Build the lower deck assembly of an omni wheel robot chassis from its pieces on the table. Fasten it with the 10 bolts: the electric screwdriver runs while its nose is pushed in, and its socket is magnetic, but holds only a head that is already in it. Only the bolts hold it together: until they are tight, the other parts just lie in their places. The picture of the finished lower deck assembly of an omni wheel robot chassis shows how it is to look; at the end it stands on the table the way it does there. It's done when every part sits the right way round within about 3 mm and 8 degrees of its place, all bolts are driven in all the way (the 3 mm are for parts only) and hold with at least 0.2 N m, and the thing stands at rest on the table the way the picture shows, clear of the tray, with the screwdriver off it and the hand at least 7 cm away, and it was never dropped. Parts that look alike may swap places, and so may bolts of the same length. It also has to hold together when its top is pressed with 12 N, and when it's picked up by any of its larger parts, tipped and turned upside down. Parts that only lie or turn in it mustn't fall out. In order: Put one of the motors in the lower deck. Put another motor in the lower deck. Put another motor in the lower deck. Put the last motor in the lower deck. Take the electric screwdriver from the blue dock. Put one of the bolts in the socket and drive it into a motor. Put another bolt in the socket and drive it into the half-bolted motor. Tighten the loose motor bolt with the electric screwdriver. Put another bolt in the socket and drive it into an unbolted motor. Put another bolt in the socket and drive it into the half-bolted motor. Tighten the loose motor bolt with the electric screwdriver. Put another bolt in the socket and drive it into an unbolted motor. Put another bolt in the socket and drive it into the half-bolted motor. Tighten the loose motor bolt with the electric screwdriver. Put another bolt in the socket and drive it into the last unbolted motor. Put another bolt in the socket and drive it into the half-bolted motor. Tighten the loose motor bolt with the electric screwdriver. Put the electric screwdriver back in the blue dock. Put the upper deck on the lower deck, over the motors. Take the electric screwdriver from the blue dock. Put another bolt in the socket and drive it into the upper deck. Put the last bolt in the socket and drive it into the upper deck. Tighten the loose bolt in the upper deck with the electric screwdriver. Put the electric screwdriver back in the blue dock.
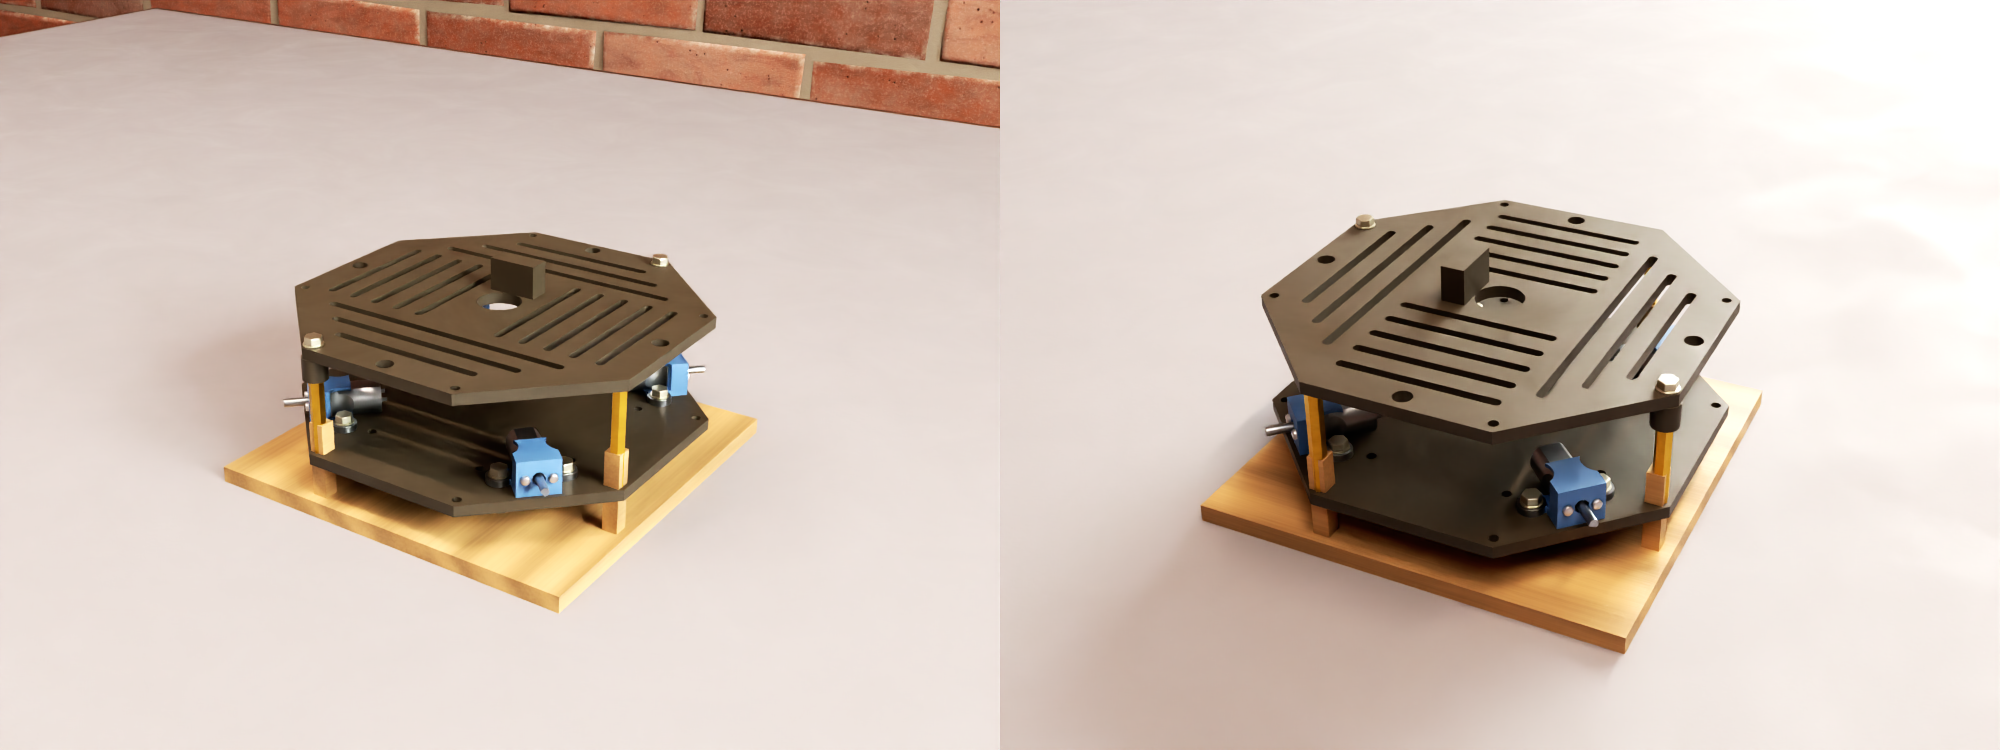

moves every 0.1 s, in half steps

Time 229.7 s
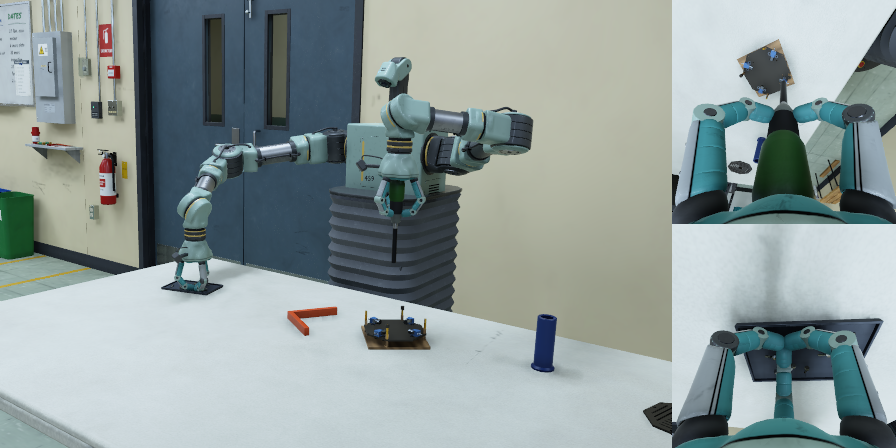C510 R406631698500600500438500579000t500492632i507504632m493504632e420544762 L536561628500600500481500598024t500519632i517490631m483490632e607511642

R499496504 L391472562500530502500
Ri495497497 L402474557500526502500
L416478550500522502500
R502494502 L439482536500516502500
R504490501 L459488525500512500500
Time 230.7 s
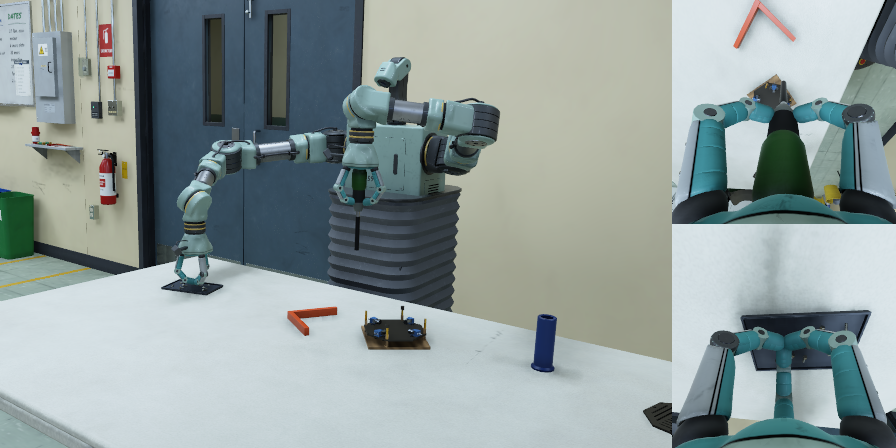C510 R406625698501600500439500579000t500492633i507504633m493504633e419541763 L516557639499600500499500600024t500519632i517490631m483490632e587507642

R535442484496526487500
R558450472492544478500
R580458464489560472500
R597464457488572463500
R606468452489578459500
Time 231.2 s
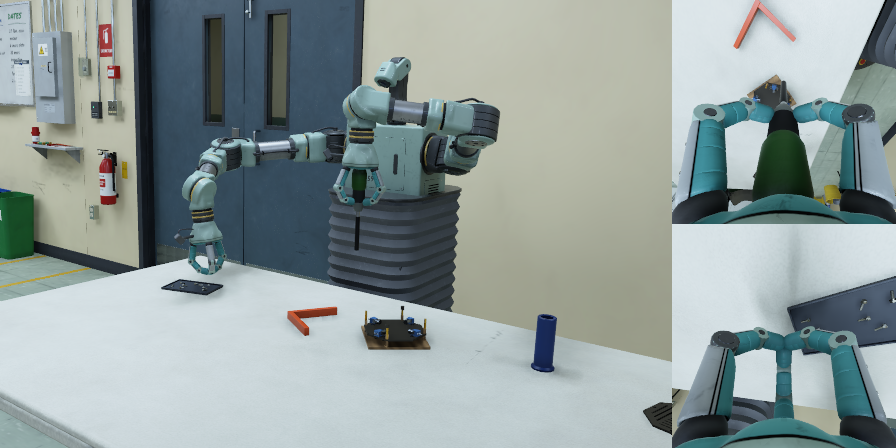C510 R420616691516598491471513595000t500492633i507504633m493504633e418539764 L516557639499600500499500600024t500519632i517490631m483490632e587507642

R611472451492580454500e502526498
R611472449497580451500
R613472449501580447500
R615470450504578446500
R617472450508576443500
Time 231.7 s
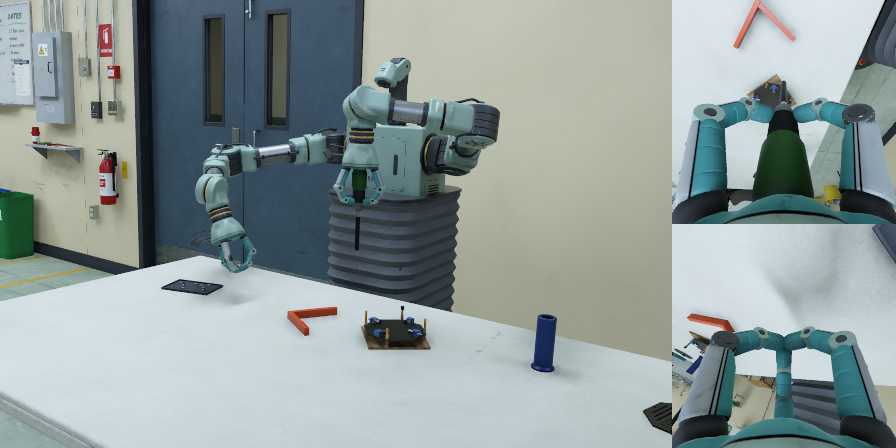C510 R442611680539589475529514595000t500492633i507504633m493504633e419544765 L516557639499600500499500600024t500519632i517490631m483490632e587507642

R617474448511574441500
R615476448513570437500
R613478447518568434500
R611478447520564433500
R610480445525562431500
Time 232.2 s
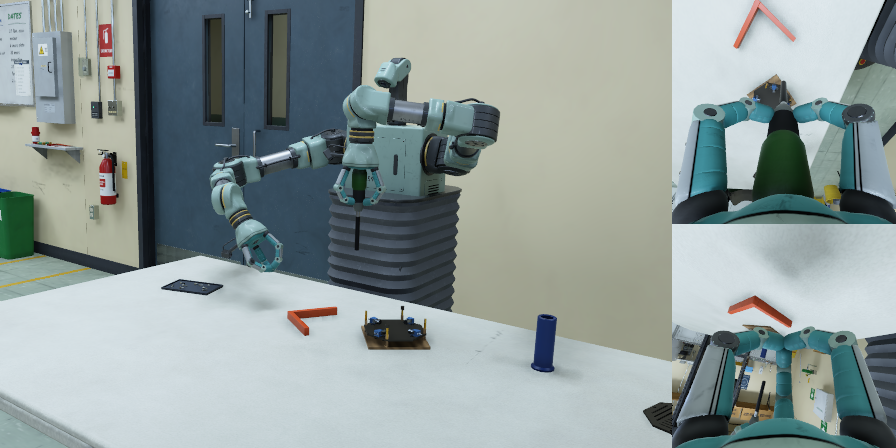C510 R465607668558571461569482570000t500492633i507504633m493504633e422554762 L516557639499600500499500600024t500519632i517490631m483490632e587507642

R610480445527558430500
R612480445530554426500
R612480445532550425500
R614480445534546423500
R614480445537540421500
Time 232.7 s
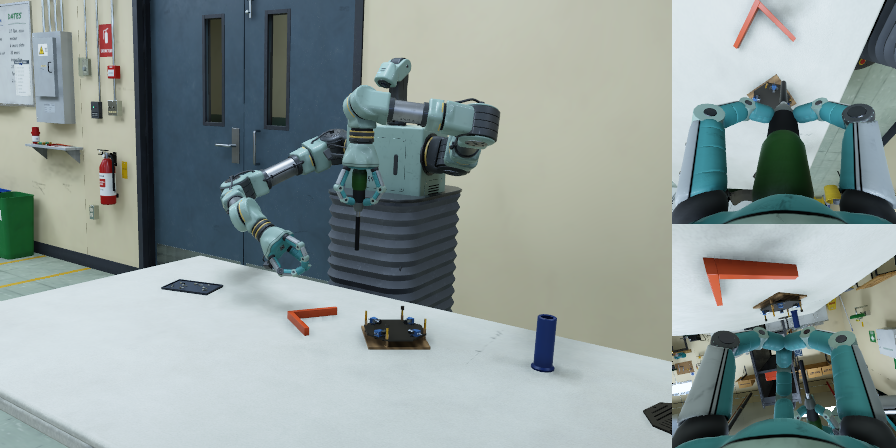C510 R487603657573547451567435536000t500492633i507504633m493504633e429567756 L516557639499600500499500600024t500519632i517490631m483490632e587507642

R616480446537536421500
R614480445539532420500
R611478447539528422500
R604480452538522426500
R591482458532518435500
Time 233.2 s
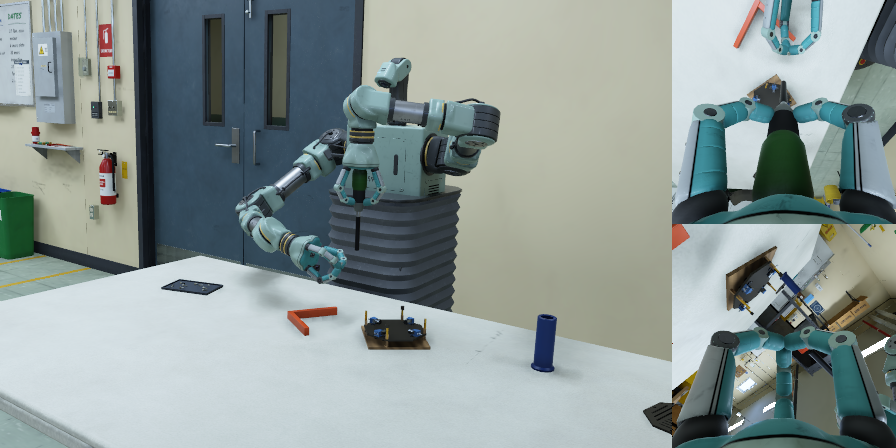C510 R507599646580523445531405507000t500492633i507504633m493504633e442581748 L517557639499600500499500600024t500519632i517490631m483490632e587507642

R569486470525512450500 Li479513482
R546490482516508466500
R526492492509504481500 L499494504
Li478513481
Lm521513483
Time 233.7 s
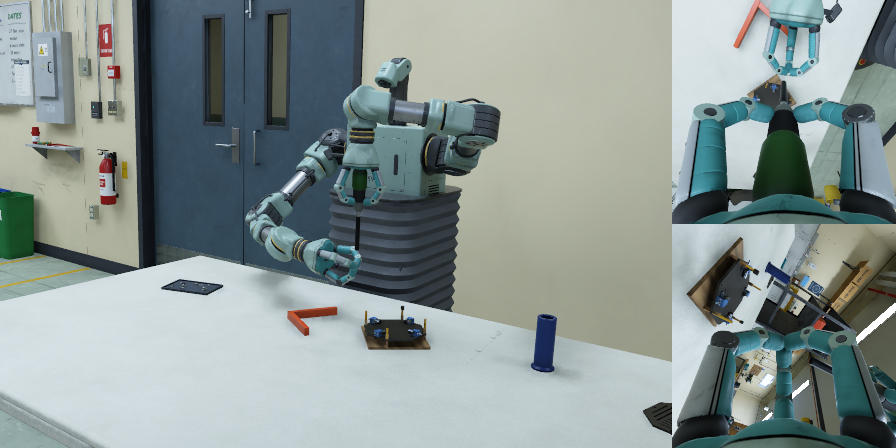C510 R517597642581510442508401493000t500492633i507504633m493504633e450587744 L517557639499600500499500600024t500520632i518490631m483490632e587507642

hold
hold
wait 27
L499498504
L501504506500502500500
L503512509500504500500
